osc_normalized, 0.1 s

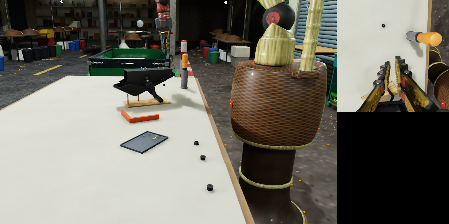R 520 -409 236, -9 3 -100, -99 5 9, 11. Base. Camera 461 1231 400, 2 -95 -31, -100 -3 1

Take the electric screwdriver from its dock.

[0.000, 0.003, 0.001, 0.000, 0.000, 0.000, 0.83, 0.000, -0.100, -0.001]
